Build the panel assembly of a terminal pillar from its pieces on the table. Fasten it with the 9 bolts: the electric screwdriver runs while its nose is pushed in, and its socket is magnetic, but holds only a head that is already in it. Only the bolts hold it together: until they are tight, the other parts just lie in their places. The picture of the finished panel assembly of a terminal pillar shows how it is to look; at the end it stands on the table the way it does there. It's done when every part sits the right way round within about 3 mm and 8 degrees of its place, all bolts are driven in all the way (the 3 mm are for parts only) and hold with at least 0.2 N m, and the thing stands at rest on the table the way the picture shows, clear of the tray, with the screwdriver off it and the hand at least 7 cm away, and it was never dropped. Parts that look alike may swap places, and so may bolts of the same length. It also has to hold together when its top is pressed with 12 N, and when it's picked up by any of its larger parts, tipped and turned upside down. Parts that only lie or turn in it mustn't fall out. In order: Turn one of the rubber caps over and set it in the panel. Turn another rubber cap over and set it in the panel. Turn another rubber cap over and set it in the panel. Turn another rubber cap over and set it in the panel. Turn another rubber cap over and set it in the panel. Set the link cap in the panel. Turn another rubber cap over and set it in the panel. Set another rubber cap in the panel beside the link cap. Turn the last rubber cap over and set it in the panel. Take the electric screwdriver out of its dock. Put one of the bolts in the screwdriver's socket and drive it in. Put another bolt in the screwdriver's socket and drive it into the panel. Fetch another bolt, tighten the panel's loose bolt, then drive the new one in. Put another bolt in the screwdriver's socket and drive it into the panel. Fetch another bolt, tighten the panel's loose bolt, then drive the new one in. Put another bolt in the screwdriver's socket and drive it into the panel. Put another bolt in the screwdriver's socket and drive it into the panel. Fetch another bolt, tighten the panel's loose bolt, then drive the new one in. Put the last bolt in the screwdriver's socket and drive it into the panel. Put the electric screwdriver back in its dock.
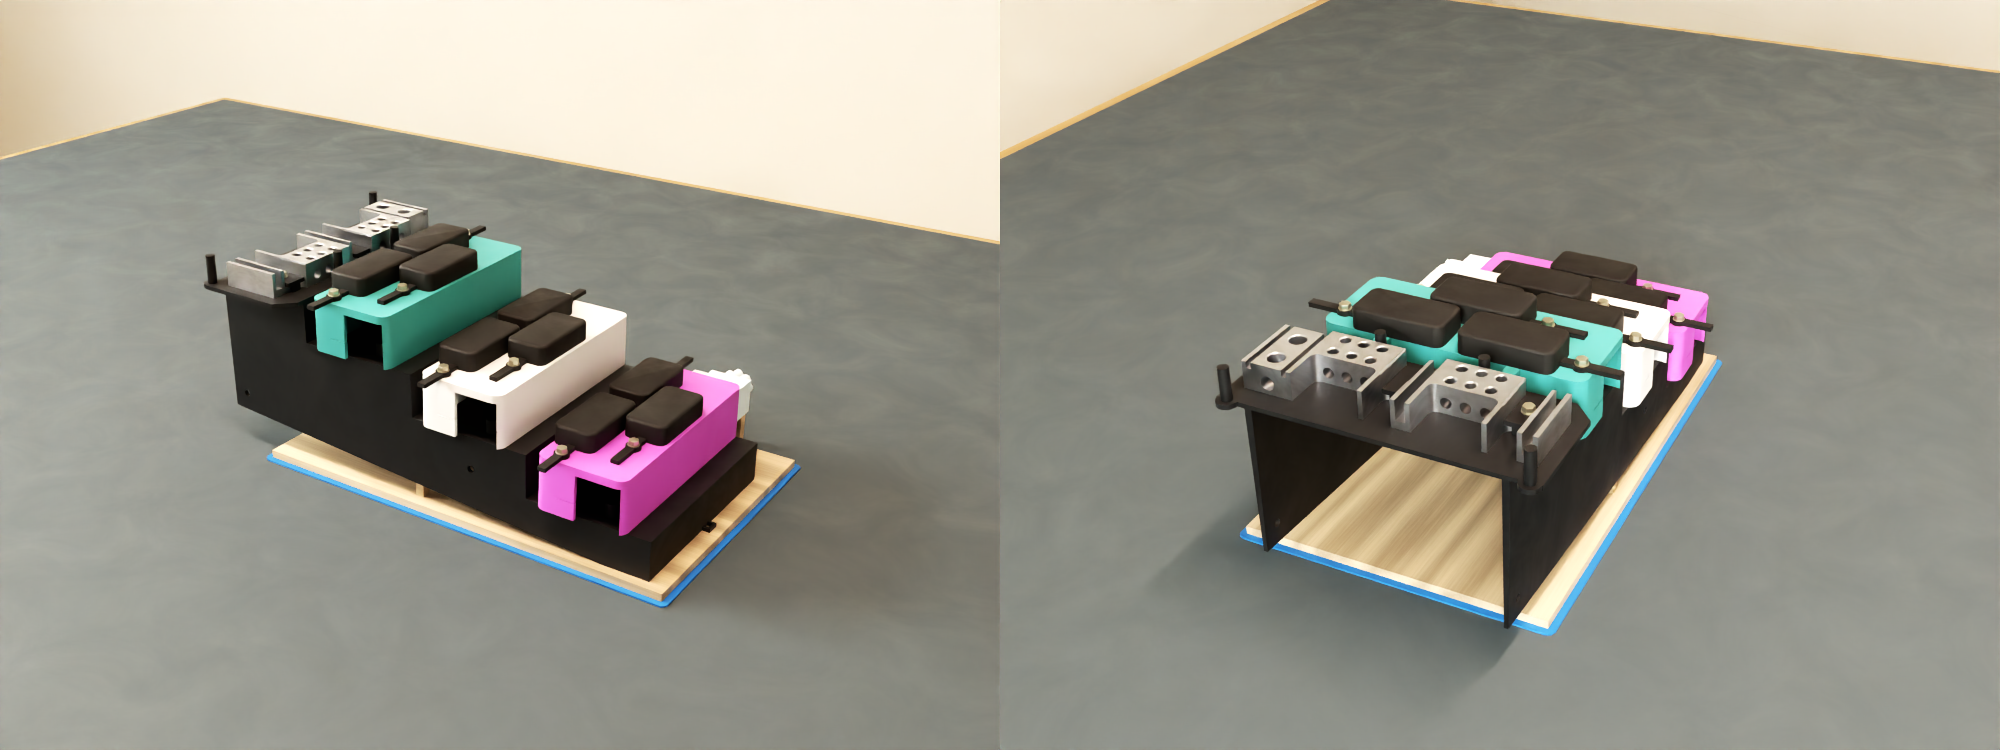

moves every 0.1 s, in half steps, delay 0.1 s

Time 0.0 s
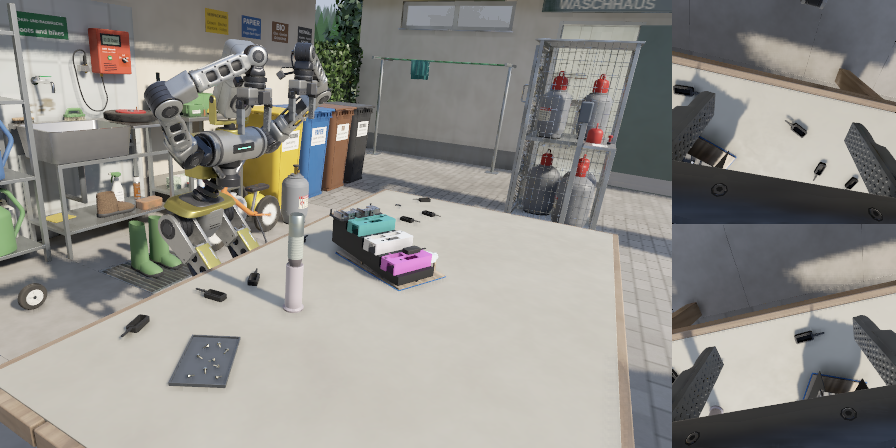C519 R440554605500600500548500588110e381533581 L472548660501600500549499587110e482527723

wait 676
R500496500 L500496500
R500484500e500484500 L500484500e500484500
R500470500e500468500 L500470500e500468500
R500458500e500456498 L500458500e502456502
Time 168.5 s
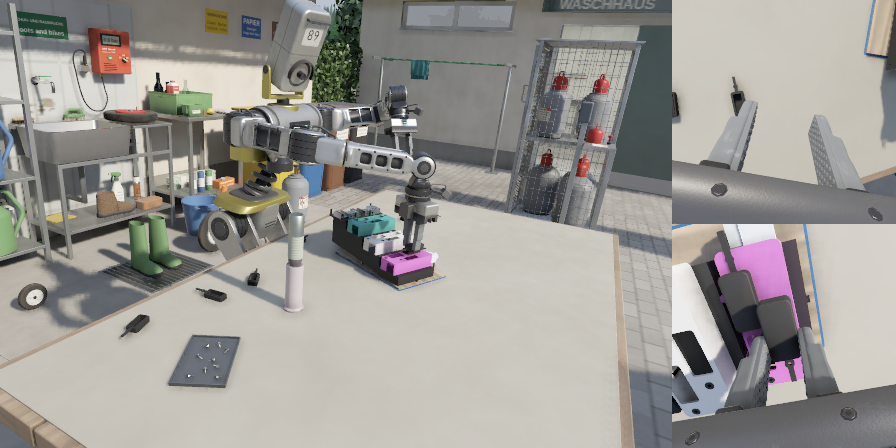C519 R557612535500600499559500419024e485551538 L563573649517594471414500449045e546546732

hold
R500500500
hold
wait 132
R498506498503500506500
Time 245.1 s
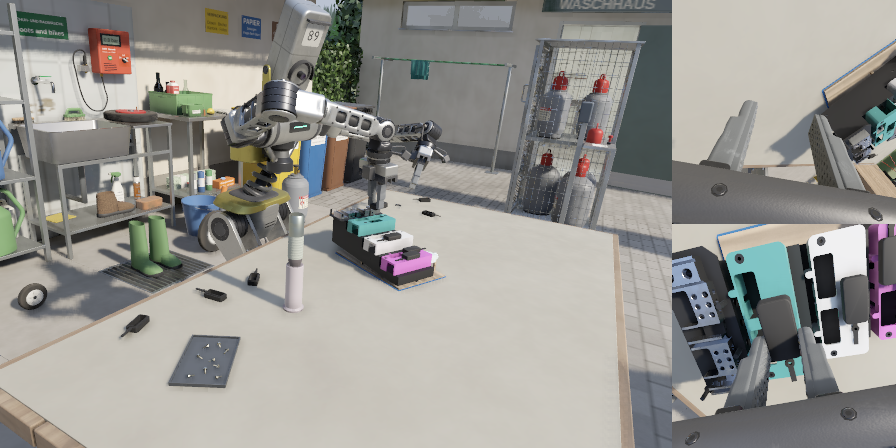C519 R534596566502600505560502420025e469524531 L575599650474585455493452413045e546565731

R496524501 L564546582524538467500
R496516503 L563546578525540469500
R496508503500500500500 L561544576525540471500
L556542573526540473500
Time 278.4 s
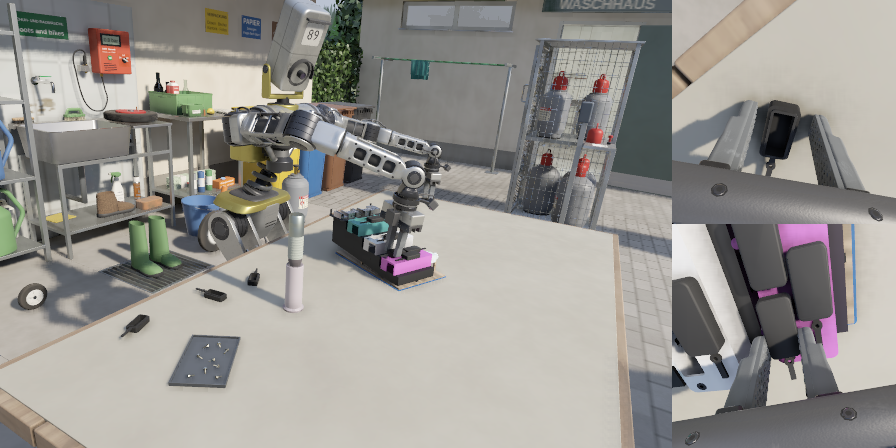C519 R545617535488599505559511420024e483541537 L607634739500600500522500402045e537564741

L502504502500500500460
R509504506503500495500 L502500502500500500460
R507506507505500493500 L500500500500500500464
R507506505506502491500
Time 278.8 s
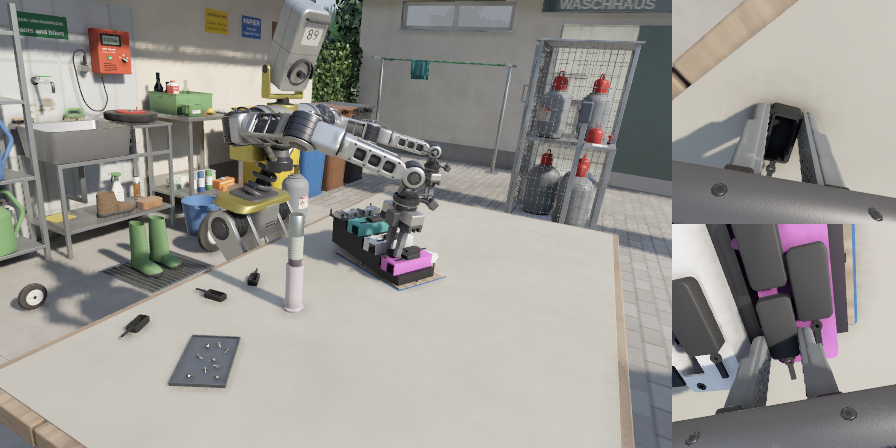C519 R545617535488599506559512420024e483541537 L607635739500600500522500402025e537565740

R507506503
R506504501503500493500
R506504497
R507504495 L502496500
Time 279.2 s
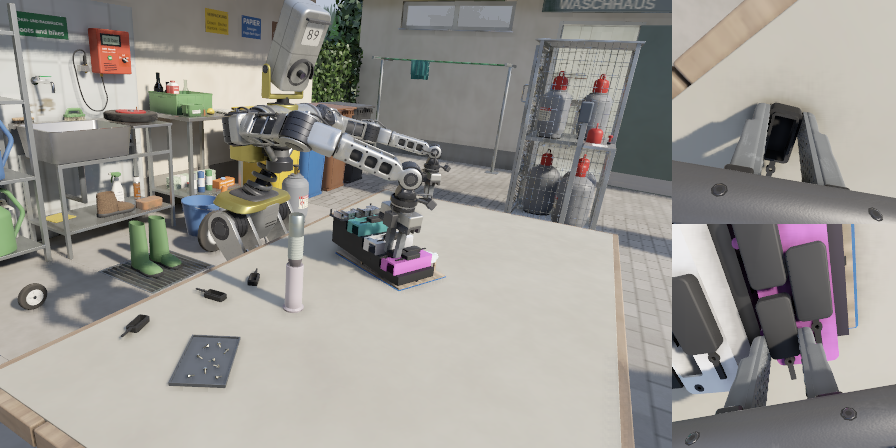C519 R545618535492599509559512420024e481541535 L607635739500600500522500402025e537565741

R507506493499502496500 L502488502
R505506495495502493500 L500476502
R505506495492500491500 L500464498
R505506495492500491500 L501458496
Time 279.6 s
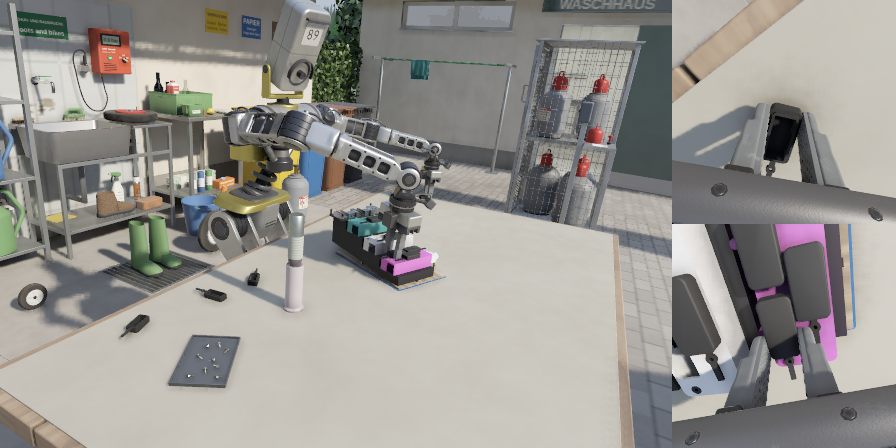C519 R545618535495600507559509420024e480541534 L607631739500600500522500403025e537563741

R507506495495502493500 L499458496500500502500
R505506495495502495500 L499466496
R505508495493502495500e498490502 L502476500
R504508497493502495500 L502486502e500492502
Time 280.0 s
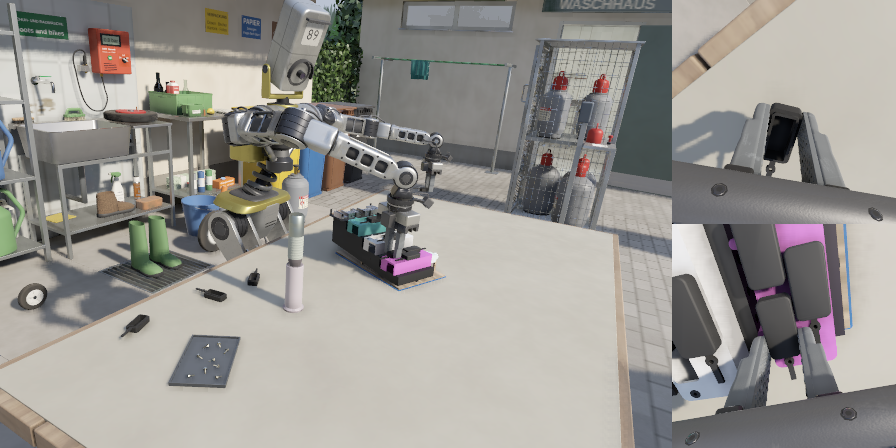C519 R545618535498600504559504420024e478540533 L607622738499600500522500402025e536561743

R502508500493500495500
hold
hold
hold
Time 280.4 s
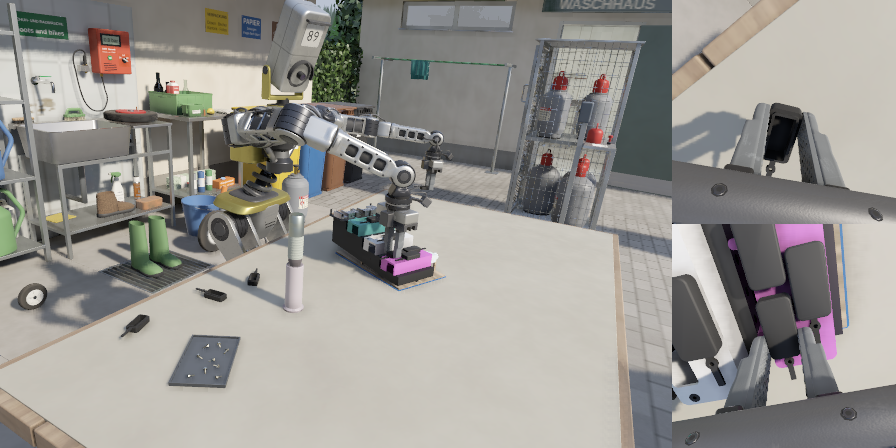C519 R545618535500600500559500420024e478537533 L607621739499600500522500402025e536559743

hold
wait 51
R502506500500500498514
R502506500500500498507
hold
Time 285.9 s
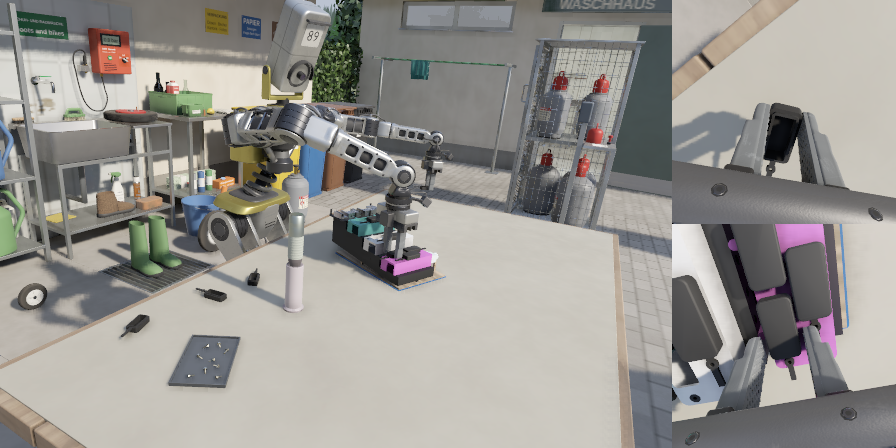C519 R545619535500600500559500420038e478537534 L607621739499600500522500402025e536560743

hold
L500498498
R500496500 L496494489496502501500
R500490500 L489490476492506503500
R500484502 L482484457487512506500
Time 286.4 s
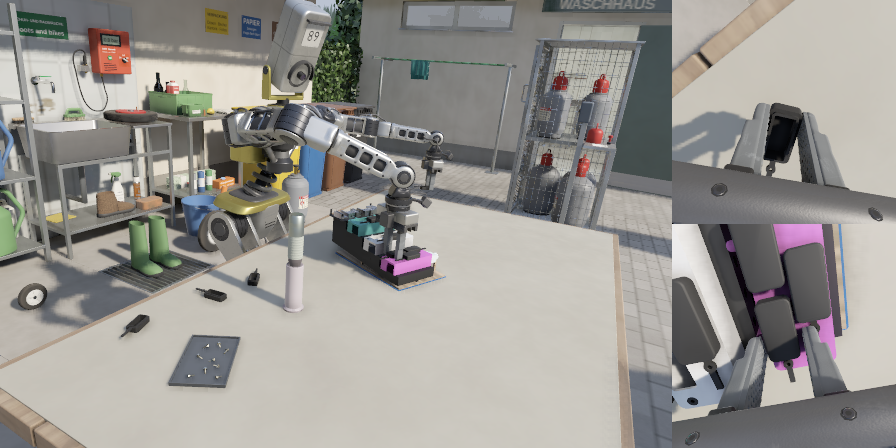C519 R545619535501600500559500420031e478537533 L607621738499600499522499402025e536559743

R500484502 L477478439481518510500
R500484502 L468470423476522511500
R499484504502502500500 L461464410472524511500
R498476513509504496500 L460464406470524512500
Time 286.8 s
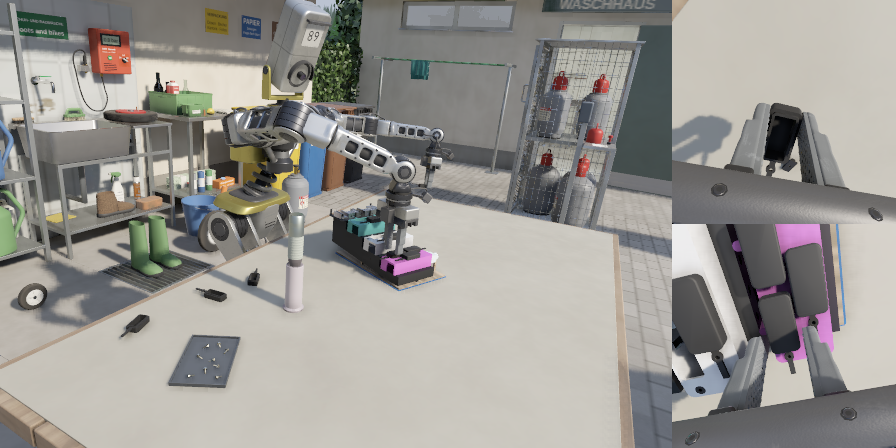C519 R545615535501600500559500420031e477536533 L602616725492599486510487401025e535558744

R500466524517506491505 L464466403470524512500
R501458540524510487500 L464462403467524510500
R501454553532514484500 L463458407467524508500
R502454565540516483500 L463460407467522506500
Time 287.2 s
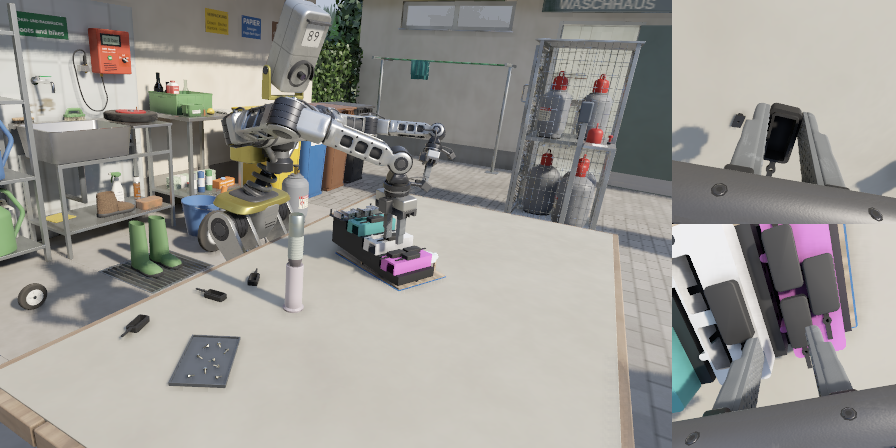C519 R545608541507599511555506417036e472533530 L594608704480592467493465407025e536558743

R501456571545518482500 L463462407464522505500
R501458573550518483500 L462464405464520505500
R499456571550518485505 L462462405466520502500
R500454569550516485500 L462460405464518501500
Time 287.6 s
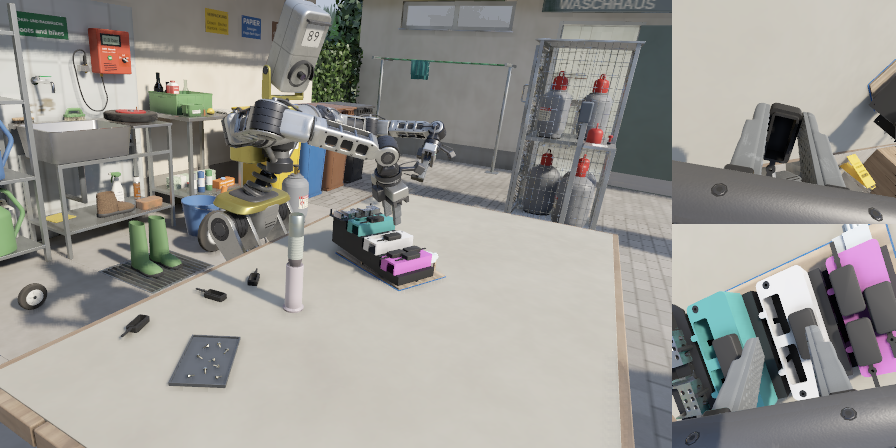C519 R546598556523588541546527415036e463535525 L585599683470580448481442421025e537560742

R502450567552514484500 L462458403464518501500
R500450567553512488500 L462458405464516501500
R496450568553512490500 L464458405461516499500
R497448570553510490500 L463460407461514497500
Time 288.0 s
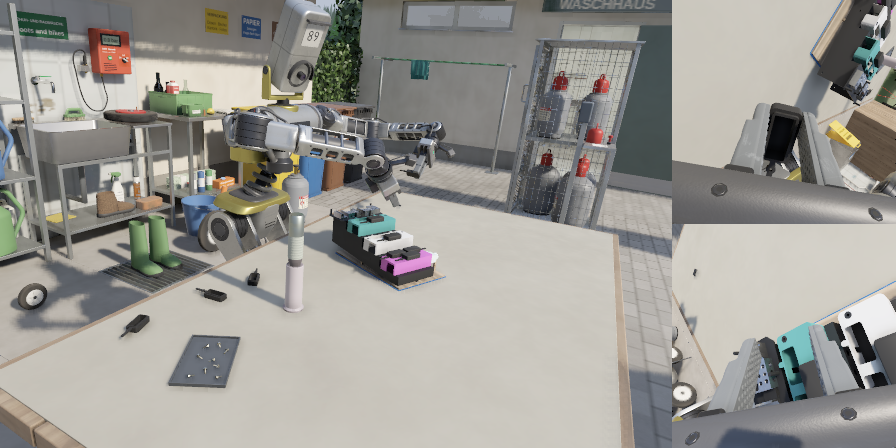C519 R545587571537564567541554426041e455542520 L577590661462564433471423443025e539564739

R500446567553510490505 L463460407463512497500
R500448565553508490500 L463458409463512497500
R497450562551506491500 L463456411461510497500
R496456554546504494500 L467458410460508495500
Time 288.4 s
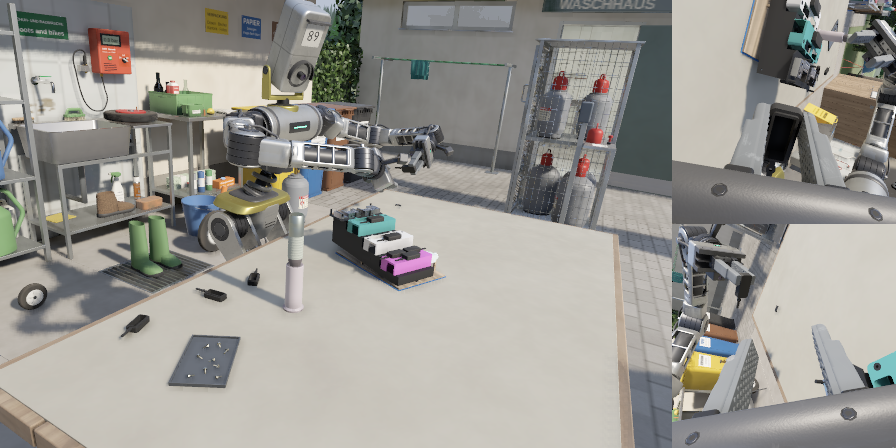C519 R545575586546530583541576450046e451552519 L569581641455544422464411471025e543570733

R496464543540502495500 L469460410460508495500
R498476533528500495500 L469460408460506495500
R498484523518500497500 L467460408460504495500
R498490513510500498503 L467462421464502494500
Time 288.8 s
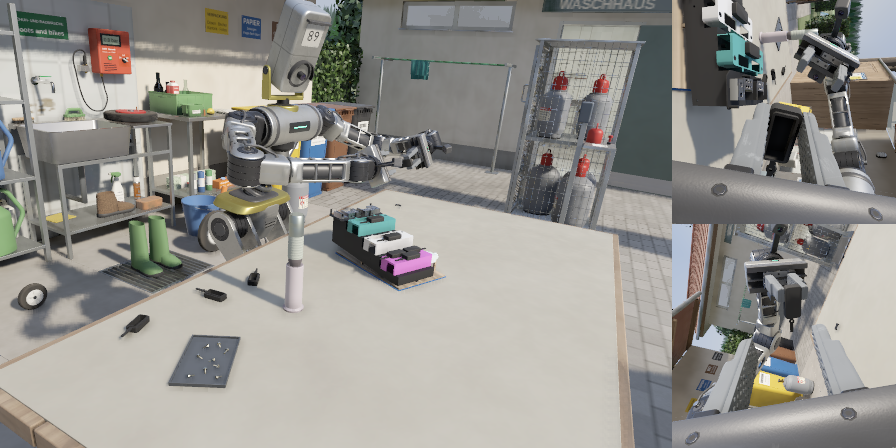C519 R544568596549503587543586473046e451563520 L562572620451521415460409501025e546579723

L472468436471500495500
R500500500500498498495 L482476457479500498500
L489484474486500499500
L496492489
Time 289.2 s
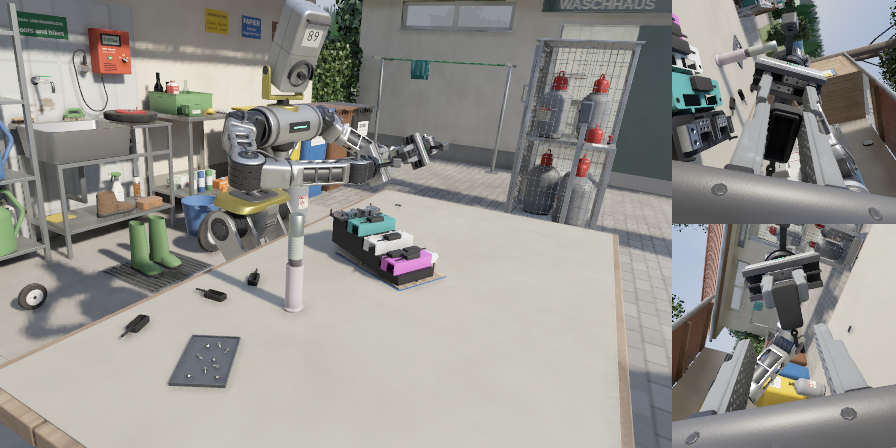C519 R544566597548499588544587477044e451565520 L555564606450503413457412522025e548586712

hold
L500500500
hold
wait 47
R503500506
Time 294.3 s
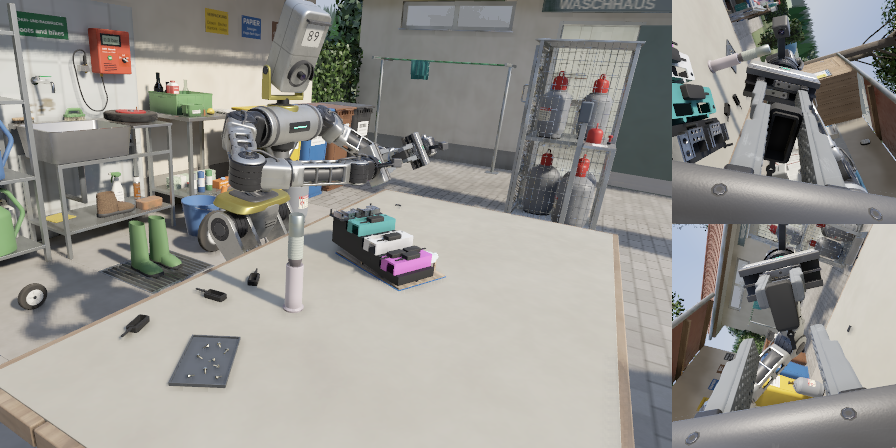C519 R544566597548499588544586477044e452565520 L555563604450501413456413524025e548587711

R508500513500502500500
R517502525498502500500
R523502536498502500500e534490510
R525500536
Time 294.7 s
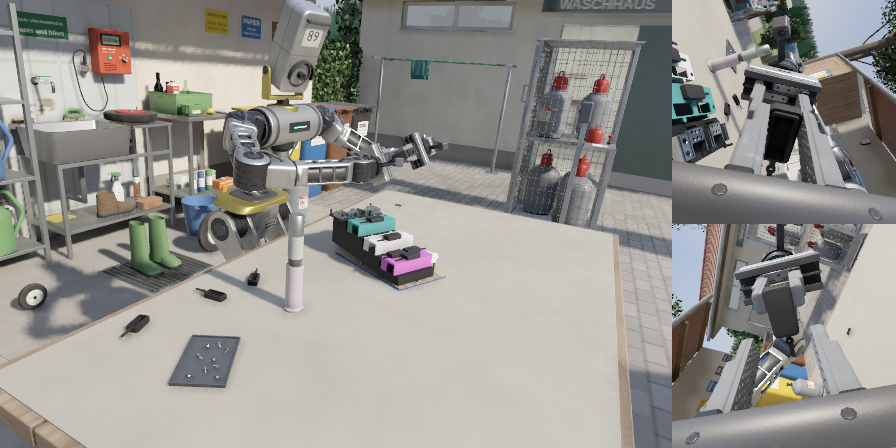C519 R547567601549500587544586475044e454565521 L555563604450501413456413524025e548587711

R519498527498502500500
R511500518
R507502515
R506502511
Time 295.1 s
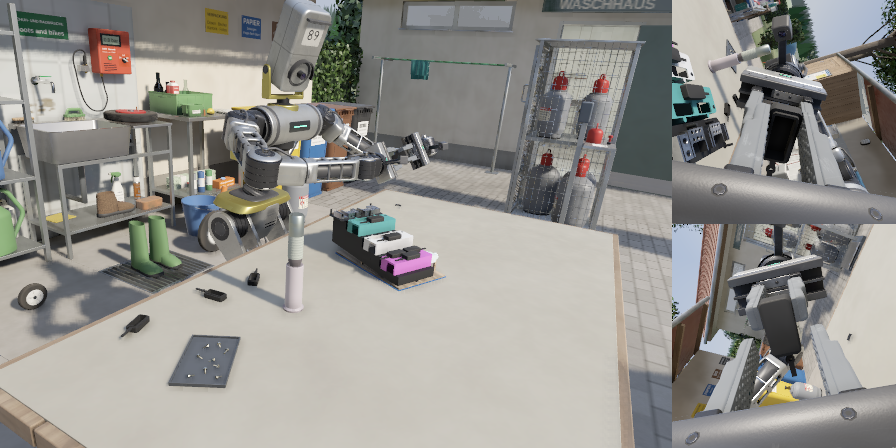C519 R550566607550501587544586474044e460564523 L555563604450501413456413524025e547587711

R505500507
hold
hold
R500500500500500500460
R500500500500500500460
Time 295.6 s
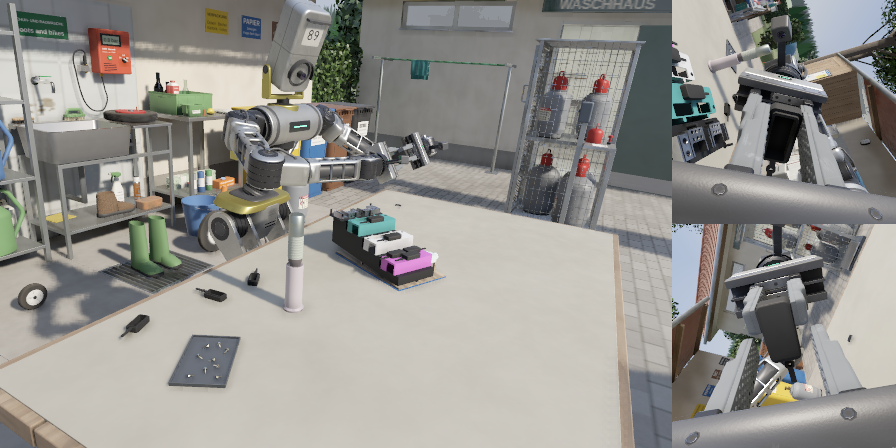C519 R551567608550501587543586474044e462564524 L555563604450501413456413524025e547587711

R500500500500500500460
R500500500500500500475
hold
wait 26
L500500500500500500520
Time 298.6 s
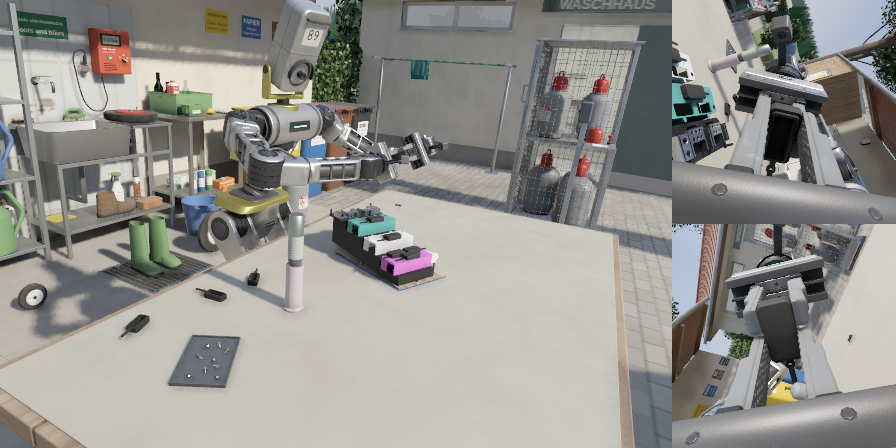C519 R551566608550501587543586474024e462564524 L555563604450501413456413524025e547587711

hold
hold
hold
R500500498 L500500502
R497502492498500500500 L505502507
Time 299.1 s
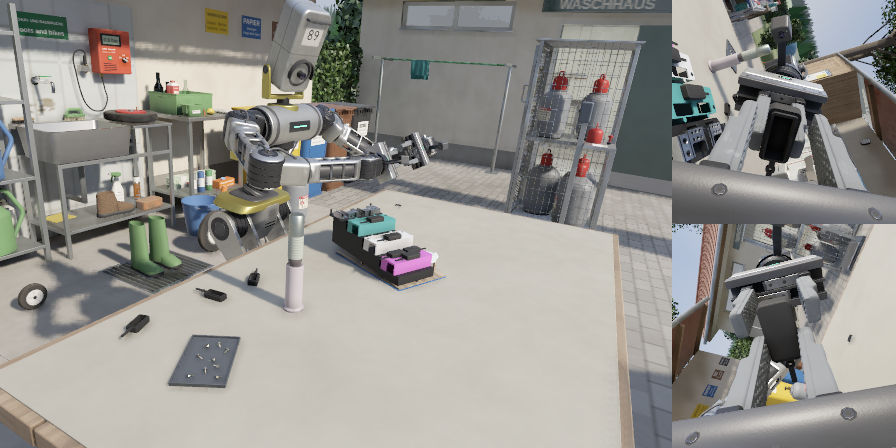C519 R551567608550501587543586474024e462564524 L555563604450501413456413524045e547587711

R493506483492500501500 L509502517502500498500
R489514474482500503500 L511502528509498492500
R487522464470498505500 L511504539516496487500
R487532452458496506500 L509510549527496479500
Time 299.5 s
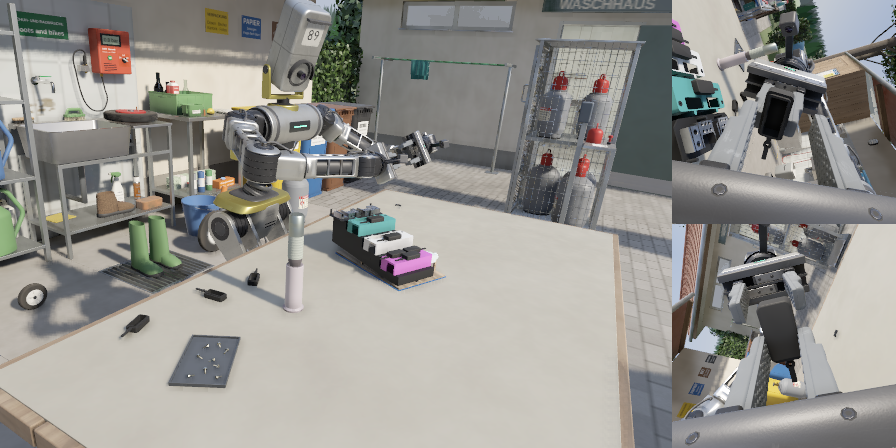C519 R549569604550510586542584466024e460560522 L557564609452507413452414520045e547585714

R490540443450496507500 L508516553536494473500
R487544437447494510500 L506518554543492468500
R486544435445492512500 L505518552546492463500
R487542437445490512500 L505518552546492463500
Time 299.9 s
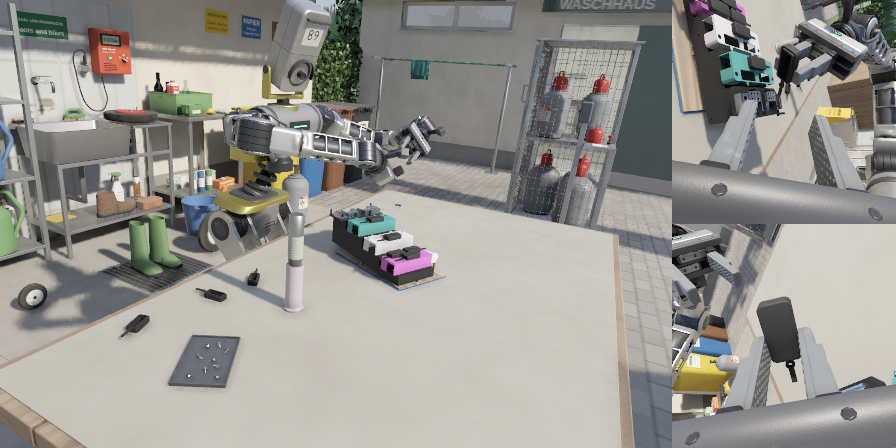C519 R547578591545544578540568439024e456544521 L559567621461541417434425494045e548573724

R485542438443488512500 L506516554544492463500
R484542436446486514500 L506514556544492463500
R486542433446484514500 L507512558546490463500
R486540433446482516500e525452528 L507512558546490463500
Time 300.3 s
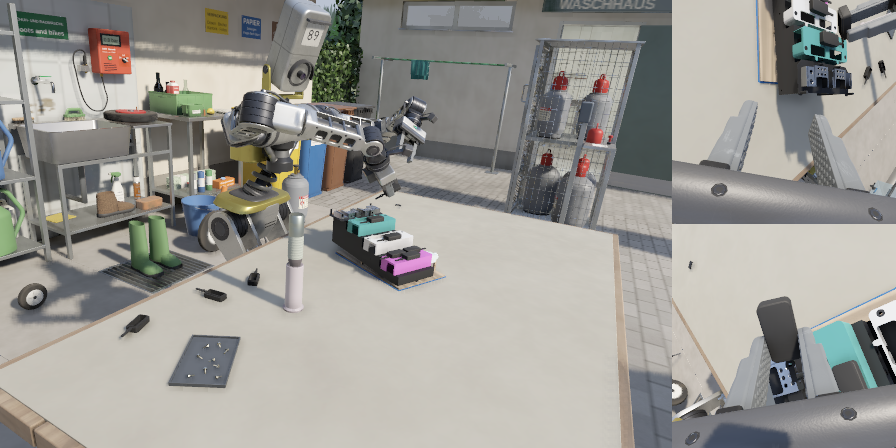C519 R543587577532576557542542419024e458531524 L560571633483575436418453467045e547562729

R484536434448482518500 L508510557544490463500
R483534432451482519500 L510508553539492467500
R482536434451480521500 L506506544531494472500
R483538442457482520500e534498520 L503506530523496482500
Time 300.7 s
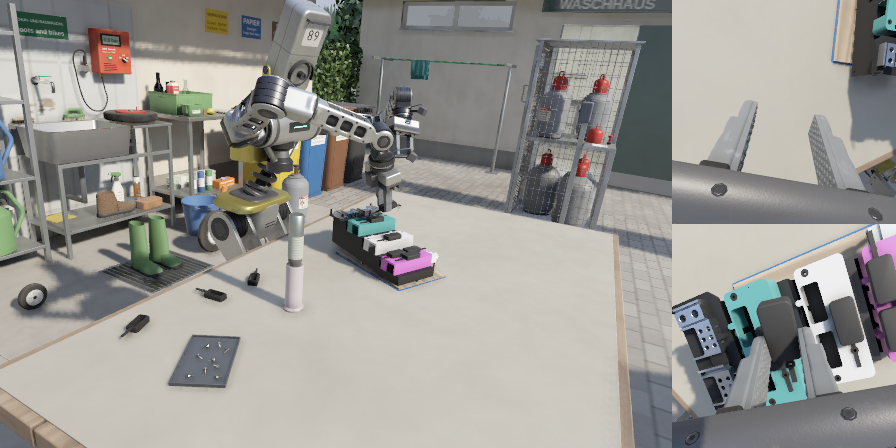C519 R540595561515595526550515415024e464522529 L562572645510592462413489452045e548556729

R485538452465484519500e528516509 L502504520516498489500
R488540466474488513500e523522504 L499502508507498495500
R490536479481492510500
R493528495 L500500500500500500500
